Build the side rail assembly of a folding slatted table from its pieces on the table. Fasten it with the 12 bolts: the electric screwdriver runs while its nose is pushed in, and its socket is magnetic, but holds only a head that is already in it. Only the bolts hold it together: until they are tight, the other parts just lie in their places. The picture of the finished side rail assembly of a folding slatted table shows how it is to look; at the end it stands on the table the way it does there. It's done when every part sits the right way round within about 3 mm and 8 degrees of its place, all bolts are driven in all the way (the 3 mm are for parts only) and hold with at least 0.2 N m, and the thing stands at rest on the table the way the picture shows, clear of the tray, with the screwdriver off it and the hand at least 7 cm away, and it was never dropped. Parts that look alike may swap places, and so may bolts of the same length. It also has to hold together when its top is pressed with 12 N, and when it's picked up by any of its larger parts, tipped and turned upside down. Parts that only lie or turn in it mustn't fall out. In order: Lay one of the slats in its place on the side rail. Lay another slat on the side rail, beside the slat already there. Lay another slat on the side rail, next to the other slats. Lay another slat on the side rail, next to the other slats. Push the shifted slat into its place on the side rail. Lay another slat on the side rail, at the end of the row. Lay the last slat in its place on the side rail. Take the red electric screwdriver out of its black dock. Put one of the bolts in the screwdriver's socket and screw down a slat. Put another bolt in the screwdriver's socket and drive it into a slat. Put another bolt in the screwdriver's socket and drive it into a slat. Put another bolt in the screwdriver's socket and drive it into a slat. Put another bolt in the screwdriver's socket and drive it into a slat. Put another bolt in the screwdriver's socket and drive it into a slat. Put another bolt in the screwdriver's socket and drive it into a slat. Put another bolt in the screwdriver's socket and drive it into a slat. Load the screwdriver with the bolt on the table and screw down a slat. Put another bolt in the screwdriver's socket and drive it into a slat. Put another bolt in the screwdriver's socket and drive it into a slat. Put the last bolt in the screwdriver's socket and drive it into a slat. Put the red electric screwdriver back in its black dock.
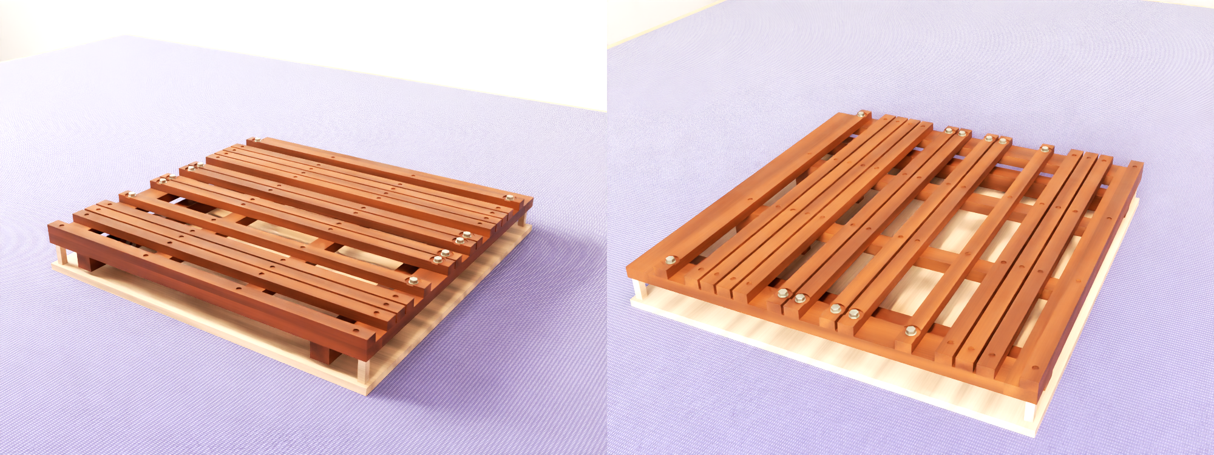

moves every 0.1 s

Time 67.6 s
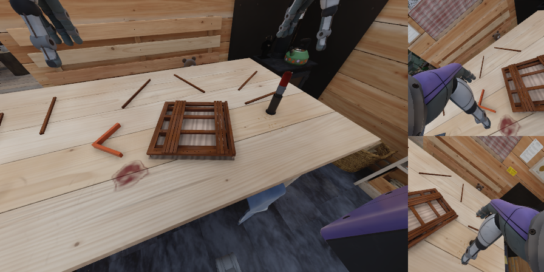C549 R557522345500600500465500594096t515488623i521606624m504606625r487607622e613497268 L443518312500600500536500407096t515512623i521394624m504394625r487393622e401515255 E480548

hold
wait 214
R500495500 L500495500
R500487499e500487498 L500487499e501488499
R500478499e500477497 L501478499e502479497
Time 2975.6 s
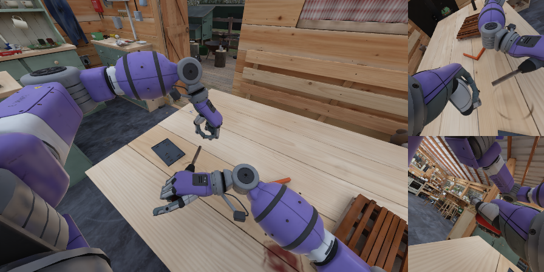C543 R473601294426567493433426499000t567594579i522542581m504538576r488536569e570588243 L499589342475597499407477530000t519459606i520447608m507455563r490457556e421538327 E536544

R507494521503499506500
R504497514
R502499507
hold
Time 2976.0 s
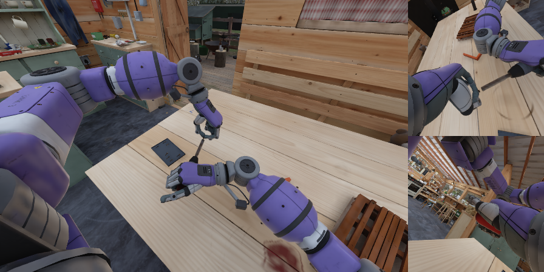C543 R474599299424565493435424497000t567594579i522542581m504538576r488536569e567588245 L499589342475597499407477530000t519459606i520447608m507455563r490457556e421538327 E536544

hold
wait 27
Lt500494496
hold
hold
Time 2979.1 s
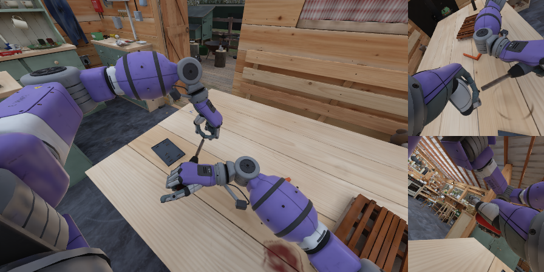C543 R474600299424565494435424497000t567594579i522542581m504538576r488536569e567588245 L499589342475597499407477530000t519459606i520447608m507455563r490457556e421538327 E536544

hold
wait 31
L500500499
L500500497
L500500495
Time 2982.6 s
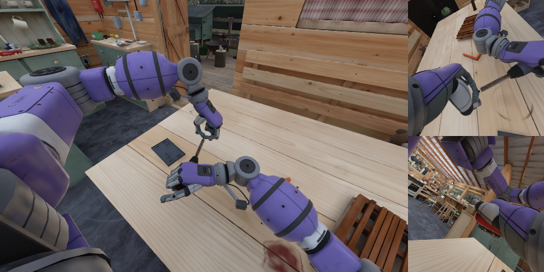C543 R474600299424565494435424497000t567594579i522542581m504538576r488536569e567588245 L499589341475597499407477530000t519459606i520447608m507455563r490457556e421538327 E536544

hold
hold
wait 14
L499500499
L499500497
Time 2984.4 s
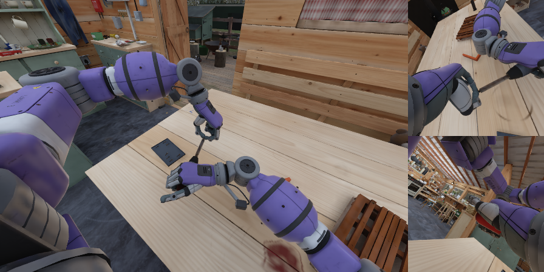C543 R474600299424565494435424497000t567594579i522542581m504538576r488536569e567588245 L499589341475597499407477530000t519459606i520447608m507455563r490457556e420538326 E536544

L499500497
L499500498
Ri500499493
hold
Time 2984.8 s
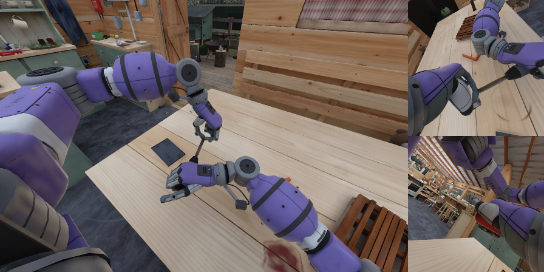C543 R474600299424565494435424497000t567594579i522542581m504538576r488536569e567588245 L498589340475597499407477530000t518459606i520447608m507455563r490457556e420538326 E536544

hold
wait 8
Lt501495497
hold
hold
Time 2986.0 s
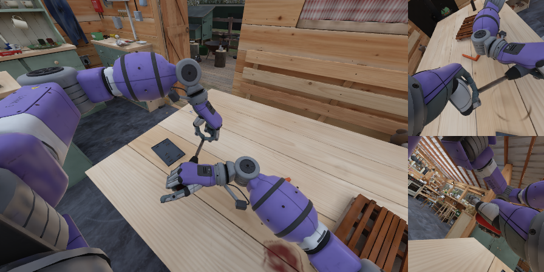C543 R474600299424565494435424497000t567594579i521542581m504538576r488536569e567588245 L498589340475597499407477530000t518459606i520447608m507455563r490457556e420538326 E536544

hold
L500501499
hold
L499500498
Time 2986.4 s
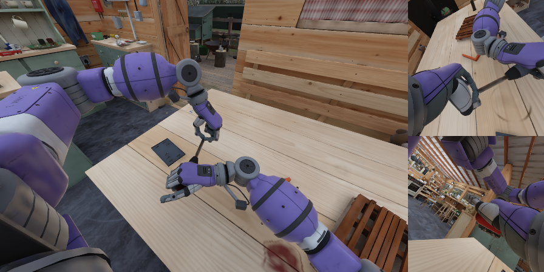C543 R474600299424565494435424497000t567594579i521542581m504538576r488536569e567588245 L498589340475597499407477530000t518459606i520447608m507455563r490457556e420538326 E536544

hold
L500500499
hold
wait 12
L500500502
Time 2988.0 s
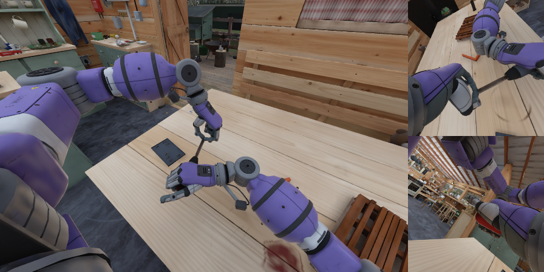C543 R474600299424565494435424497000t567594579i521542581m504538576r488536569e567588245 L498589339475597499407477530000t518459606i520447608m507455563r490457556e419538326 E536544

L501500504
hold
hold
hold
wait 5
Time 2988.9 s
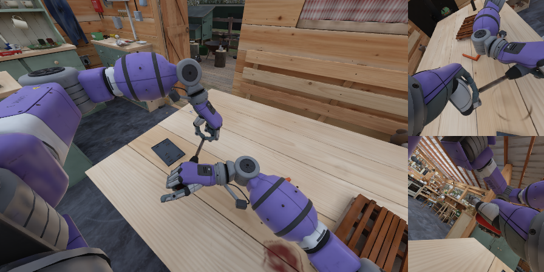C543 R474599299424565493435424497000t567595579i521542581m504538575r488536569e567587245 L499589340475597499407477530000t519459606i520447608m507455563r490457556e420538326 E536544

Lt500496498i500504498
Lt500499499i500501499
Lt500501500i500499500
Lt500502500i500498500
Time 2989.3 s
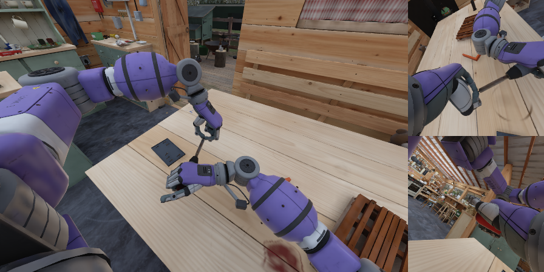C543 R474600299424565493435424497000t567595579i521542581m504538576r488536569e567587245 L499589341475597499407477530000t519460606i520446608m507455563r490457556e420538326 E536544

Lt500503500i500497500
Lt500503500i500496500m500501503r500501502
Lt499503500i499497500m500501506r500501505
Lr500501505
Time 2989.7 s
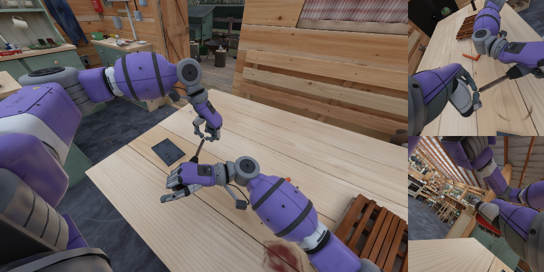C543 R474600299424565494435424497000t567595579i521542581m504538576r488536569e567588245 L499589341475597499407477530000t519463606i519442608m507456567r490458560e420538326 E536544

Lt499504500i499497500m500500506r500501506
Li499497500m500501505r500501505
Lr500501504
Lm500500502r500501502
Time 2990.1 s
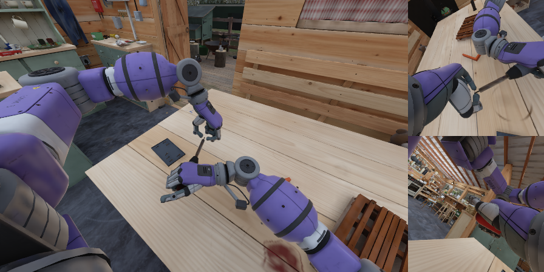C543 R474600299424565494435424497000t567595579i521542581m504538576r488536569e567588245 L499589340475597499407477530003t518466606i518439608m507457573r490459565e420538326 E536544

Lm500500502
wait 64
R500499499 L501499501
R498500493 L504499508
R498500486 L509499514500498499500
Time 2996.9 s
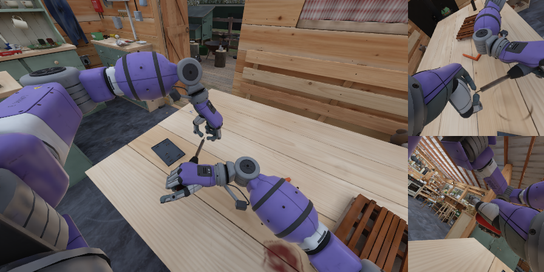C543 R474600298424565494435424497000t567595579i521542581m504538576r488536569e567588245 L499589342475597499407477530004t518467606i518439608m507457574r490460566e421538327 E536544

R507499480499503500500 L518502512502491496500
R519496480498507501500 L526505504504483492500
R536492484498512502500 L532508496505475489500
R548488491497516504500 L532508491505472487500
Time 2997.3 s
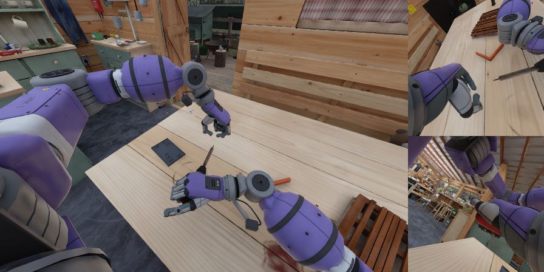C543 R481598290423563500437423505000t567595579i521542581m504538575r488536569e577589233 L510591344485599499401485507004t518467606i518439608m507457574r490460566e423540327 E536544

R554487493496518505500 L527508490504476488500
R554487493496517506500 L521506492502482490500
R554487493496516507500 L512503495501490494500
R554486494495516508500
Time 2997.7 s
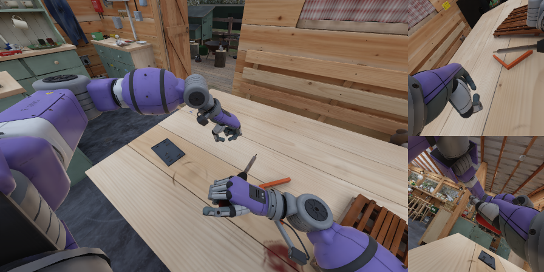C543 R504592288419557516448419525000t567595579i521542581m504538575r488536569e589587211 L519593341499600500402499480004t518467606i518439608m507457574r490460566e422542327 E536544

R554486495495516509500 L500500500500499499500
R555486495495515510500
R552487495495514511500
R552488496495514511500
